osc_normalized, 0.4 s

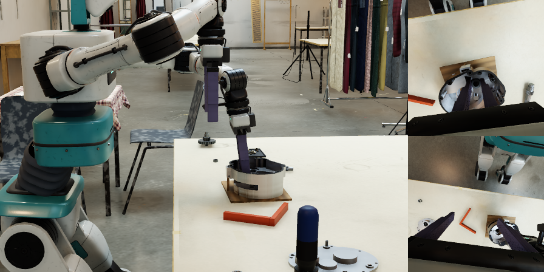R 401 -158 268, 0 0 -100, 0 100 0, 128. L 511 52 64, 12 0 -99, 0 100 0, 27. Base. Camera 317 -1601 519, 4 98 -21, 100 -5 -1

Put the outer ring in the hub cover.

[0.000, 0.000, 0.000, 0.000, 0.000, 0.000, -1.00, 0.007, 0.004, -0.007, 0.000, 0.093, 0.002, 0.73, 0.000, 0.000, 0.000]
